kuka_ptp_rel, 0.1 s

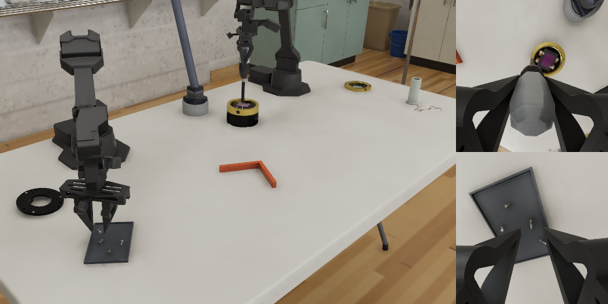R joints -29 26 88 0 66 -154, 460 -695 46, 0 0 -100, -82 -57 0, 30. L joints 70 24 53 0 103 -64, 220 29 241, 1 0 -100, -72 69 -1, 33. Camera 1310 -1138 703, -63 63 -45, 70 71 2

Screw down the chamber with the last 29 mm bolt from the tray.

R: GRIP(29.7)
L: PTP_REL {A1 0.01, A2 -0.05, A3 0.23, A4 0.00, A5 -0.17, A6 0.01}
L: GRIP(28.7)
